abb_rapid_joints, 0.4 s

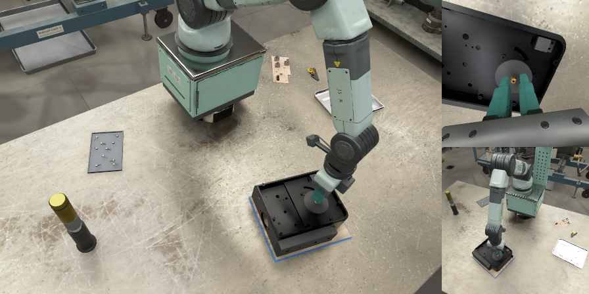R joints -3 51 2 99 -4 30 0, 502 9 93, 1 0 -100, -14 99 0, 17. Camera 662 -489 829, -46 40 -80, 57 82 8
MoveAbsJ [-2.7,51.5,2.4,98.8,-3.8,29.7,-0.5], vmax, fine, tool0;
g_MoveTo 17.0;

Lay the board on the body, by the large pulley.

MoveAbsJ [-6.4,47.5,7.0,106.7,-11.4,26.6,-10.8], vmax, fine, tool0;
g_MoveTo 27.5;
